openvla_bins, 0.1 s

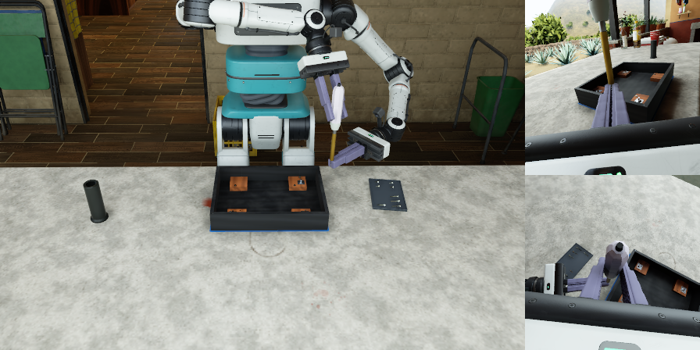R 198 -160 1189, 25 97 -7, -92 21 -32, 28. L 205 -36 1282, -80 41 -44, -60 -45 67, 1. Base. Camera 781, 0 -83 -56

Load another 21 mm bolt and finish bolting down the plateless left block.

128 128 128 128 128 128 0 128 128 128 128 128 128 29 128 128 128
